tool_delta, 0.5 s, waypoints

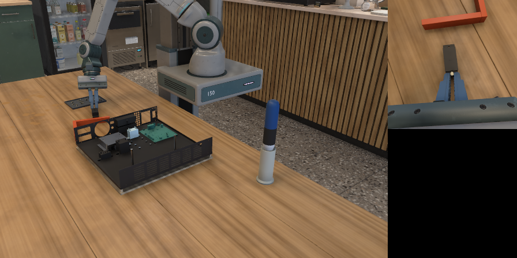R -395 523 1294, 9 88 -46, -96 -5 -27, 6. Base. Camera 1304, 0 43 90, 100 0 0

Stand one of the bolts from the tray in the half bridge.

R498500502501500500494 B501500500
